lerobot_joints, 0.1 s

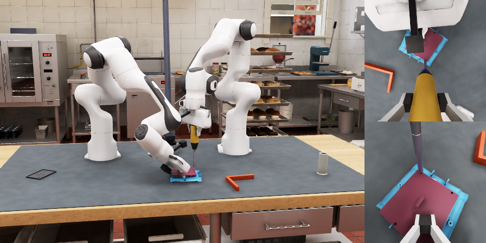R joints 1 35 31 128 53 35 -139, 445 -9 46, -35 61 -71, 87 49 0, 0. L joints 40 -6 1 147 1 38 -24, 392 68 201, 0 -1 -100, -91 -42 0, 37. Camera 2123 -259 612, -97 15 -20, 15 99 0
{"right_j1.pos": 1.3, "right_j2.pos": 35.1, "right_j3.pos": 31.5, "right_j4.pos": 127.6, "right_j5.pos": 52.8, "right_j6.pos": 34.8, "right_j7.pos": -139.0, "right_grip.pos": 0, "left_j1.pos": 40.5, "left_j2.pos": -5.9, "left_j3.pos": 0.9, "left_j4.pos": 147.4, "left_j5.pos": 0.6, "left_j6.pos": 38.1, "left_j7.pos": -24.4, "left_grip.pos": 46}

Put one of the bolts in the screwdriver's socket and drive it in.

{"right_j1.pos": 1.3, "right_j2.pos": 35.1, "right_j3.pos": 31.5, "right_j4.pos": 127.6, "right_j5.pos": 52.8, "right_j6.pos": 34.8, "right_j7.pos": -139.0, "right_grip.pos": 0, "left_j1.pos": 40.6, "left_j2.pos": -5.8, "left_j3.pos": 0.9, "left_j4.pos": 147.3, "left_j5.pos": 0.6, "left_j6.pos": 38.1, "left_j7.pos": -24.4, "left_grip.pos": 33}
